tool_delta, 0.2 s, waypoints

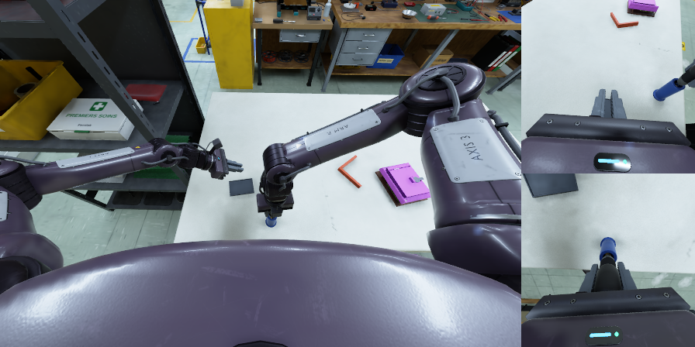R 45 615 188, 1 100 -7, 99 0 11, 34. L -85 596 366, 73 65 20, 26 0 -97, 10. Base. Head 0 60. Camera 756, 0 87 50, 100 0 0

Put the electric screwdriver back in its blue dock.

R500501508499500501466 L498501501500501500501 B500500500 E500500
